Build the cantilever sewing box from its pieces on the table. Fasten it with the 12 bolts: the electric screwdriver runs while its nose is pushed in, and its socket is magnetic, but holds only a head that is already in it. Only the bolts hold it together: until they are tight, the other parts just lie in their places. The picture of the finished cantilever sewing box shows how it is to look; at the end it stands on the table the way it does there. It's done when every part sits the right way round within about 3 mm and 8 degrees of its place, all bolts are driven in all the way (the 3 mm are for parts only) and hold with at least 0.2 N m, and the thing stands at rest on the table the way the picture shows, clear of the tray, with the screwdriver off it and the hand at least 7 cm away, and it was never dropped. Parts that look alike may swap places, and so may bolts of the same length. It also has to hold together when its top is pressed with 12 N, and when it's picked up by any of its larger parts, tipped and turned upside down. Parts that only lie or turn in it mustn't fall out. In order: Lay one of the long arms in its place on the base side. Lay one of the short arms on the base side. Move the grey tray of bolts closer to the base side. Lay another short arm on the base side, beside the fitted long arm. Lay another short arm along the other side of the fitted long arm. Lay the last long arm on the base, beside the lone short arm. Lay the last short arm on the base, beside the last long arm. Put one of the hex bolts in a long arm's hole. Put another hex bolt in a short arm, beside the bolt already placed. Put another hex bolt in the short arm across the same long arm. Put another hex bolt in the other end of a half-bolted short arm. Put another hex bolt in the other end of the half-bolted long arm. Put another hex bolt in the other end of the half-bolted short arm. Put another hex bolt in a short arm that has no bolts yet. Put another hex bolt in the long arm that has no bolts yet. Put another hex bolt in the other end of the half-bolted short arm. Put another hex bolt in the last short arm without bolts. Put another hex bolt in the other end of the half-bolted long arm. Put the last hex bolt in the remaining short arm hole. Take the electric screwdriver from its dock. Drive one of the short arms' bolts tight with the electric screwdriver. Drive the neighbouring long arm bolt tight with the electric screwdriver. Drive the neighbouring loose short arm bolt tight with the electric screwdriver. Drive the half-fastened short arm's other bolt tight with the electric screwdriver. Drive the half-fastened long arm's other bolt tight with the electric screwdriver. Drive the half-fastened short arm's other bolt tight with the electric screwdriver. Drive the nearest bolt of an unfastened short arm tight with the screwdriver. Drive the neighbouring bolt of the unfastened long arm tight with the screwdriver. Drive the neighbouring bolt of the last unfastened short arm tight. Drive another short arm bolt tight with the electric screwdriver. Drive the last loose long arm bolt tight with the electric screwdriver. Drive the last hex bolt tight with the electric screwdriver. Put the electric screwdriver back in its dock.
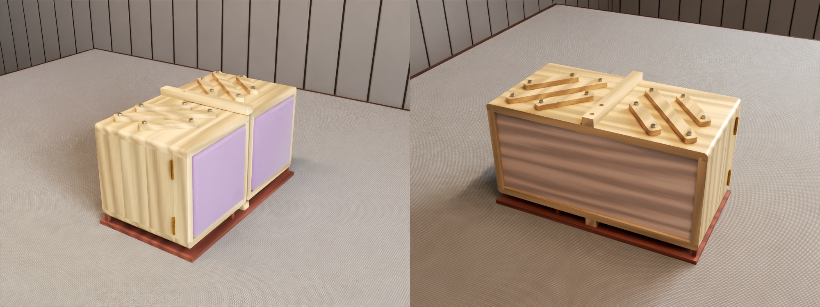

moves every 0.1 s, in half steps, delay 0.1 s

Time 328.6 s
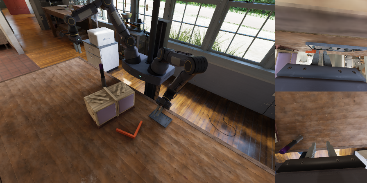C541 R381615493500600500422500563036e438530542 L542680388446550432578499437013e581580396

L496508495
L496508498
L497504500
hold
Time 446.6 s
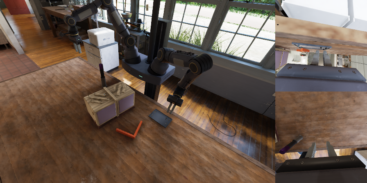C541 R381615493500600500422500563036e438530541 L566677393455550426585499447013e589579399

hold
hold
hold
hold
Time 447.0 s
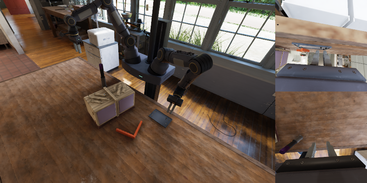C541 R381615493500600500422500563036e438530541 L566677393455550426585499447013e589579399

hold
hold
hold
hold
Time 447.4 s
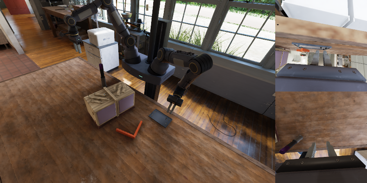C541 R381615493500600500422500563036e438530541 L566677393455550426585499447013e589579399

hold
hold
hold
hold
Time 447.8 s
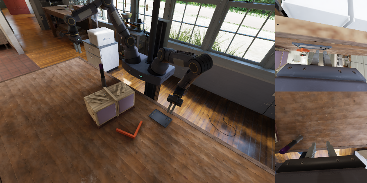C541 R381615493500600500422500563036e437530541 L566677393455550426585499447013e589579399

hold
hold
hold
hold
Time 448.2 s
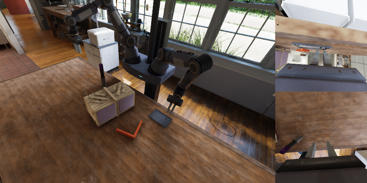C541 R381615493500600500422500563036e437530541 L566677393455550426585499447013e589579399

hold
hold
L497500497
L494502487
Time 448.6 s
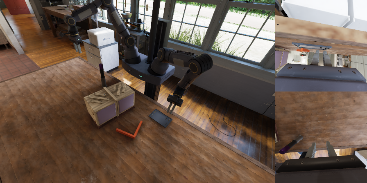C541 R381615493500600500422500563036e437530541 L566677393455550426585499447013e589579399

L489504478500502500500e504488507
L482504473e515484514
L482506476500502500500e519488513
L488506484
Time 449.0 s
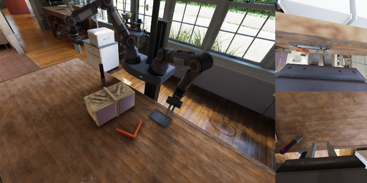C541 R381615493500600500422500563036e438530542 L563678388454550427585499447013e591577400

L494508490e511502504
L495508494
L498510494
L496510495
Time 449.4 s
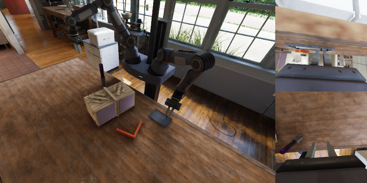C541 R381615493500600500422500563036e438530542 L562680386454550427584499446013e592578401

L497508497
hold
L500500500
L501500502500500500487
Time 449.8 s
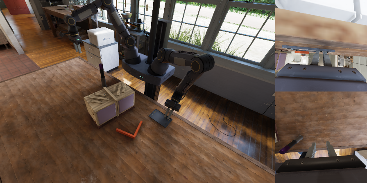C541 R381615493500600500422500563036e438530542 L561681385454550427584499446013e592579400

hold
L501500502
hold
hold
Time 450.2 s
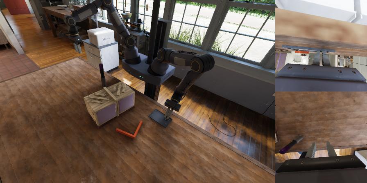C541 R381615493500600500422500563036e438530542 L561681385453550427584500446006e592579400

hold
hold
hold
hold
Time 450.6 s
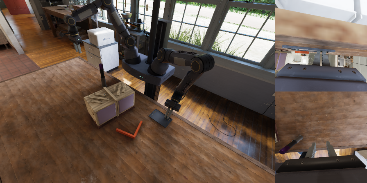C541 R381615493500600500422500563036e438530542 L561681385454550427584500446006e592579400

hold
hold
hold
hold
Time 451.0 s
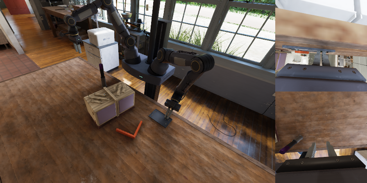C541 R381615493500600500422500563036e438530542 L561681385454550427584500446006e592579400

hold
hold
hold
hold
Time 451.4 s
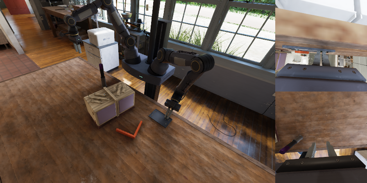C541 R381615493500600500422500563036e438530542 L561681385454550427584500446006e592579400

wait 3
L500496500500502497500
L496482501499504493500
L487462503495508486500
L468442506492514470500
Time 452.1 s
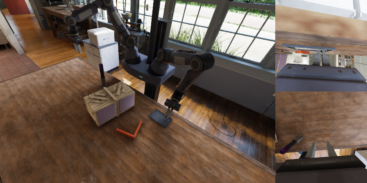C541 R381615493500600500422500563036e438530542 L560679385454551428583496444006e591577400

L453430510489522454500
L441424512488530447500e411380541
L438420514488534444500
L438420514489534443500
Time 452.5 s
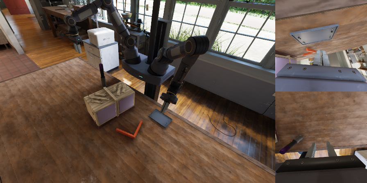C541 R381615493500600500422500563036e438530542 L550665386460560431566467433006e578557406

L441422515491536444500
L441424515492538446500
L444432512493536450500
L450446510496532456500
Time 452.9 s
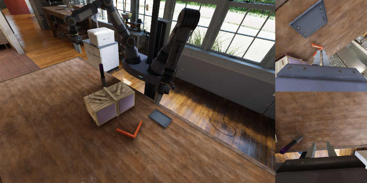C541 R381615494500600500422500563036e438530542 L538649389469570436530443423006e566532428

L456456507498528464500
L461464507498526470500
L463466509499524472500
L464472508499522474500
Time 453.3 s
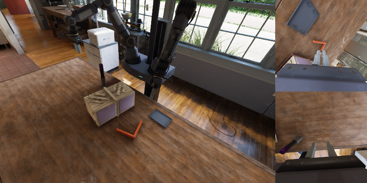C541 R381615493500600500422500563036e438530542 L528640391475576440498438422006e565524445

L464474508500522476500
L464476508500522476500
L461476510499524474500
L453474510499530472500
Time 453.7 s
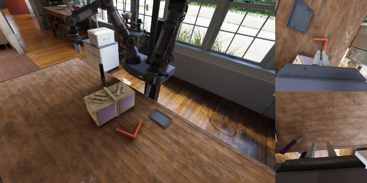C541 R381615493500600500422500563036e438530542 L520635393480581445472442424006e551520460

L443472511501534467500
L434474513501540462500e344548616
L424482516503544458500
L417494517507546457500
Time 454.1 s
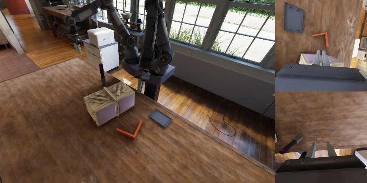C541 R381615494500600500422500563036e438530542 L506630395488586450438454436006e520528483

L407504518509550455500
L405510519511552458500
L407514518512552460500
L417518517512548465500
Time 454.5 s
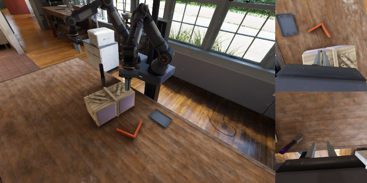C541 R381615494500600500422500563036e438530542 L488631399498591458412478458006e507538489

L428520515510542469500
L453520510508530479500
L476522506505516490500
L496516501503506497500
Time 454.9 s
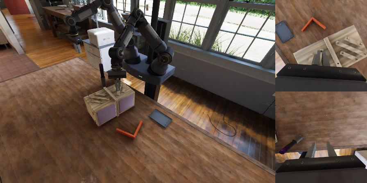C541 R381615494500600500422500563036e438530542 L475635401506593463402499482006e499545487

hold
L503500500
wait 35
L503500500
L503502500
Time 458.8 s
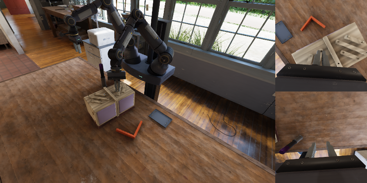C541 R381615494500600500422500563036e438530542 L474637401505593464401500484006e498545486

L504506502
L504508502
L506510500
L506508500
